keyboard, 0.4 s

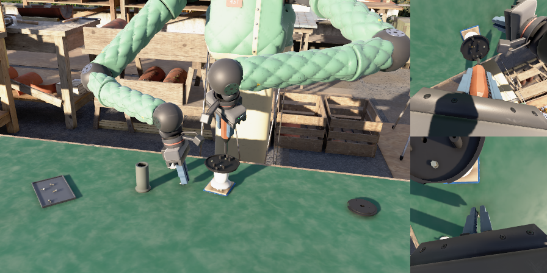R -46 641 1060, 24 97 -5, -19 0 -98, 8. L 70 448 1019, 6 87 50, -65 -34 68, 29. Base. Camera 668, 1 42 91, 100 -3 0

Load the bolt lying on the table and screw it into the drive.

R> w2 L> x29
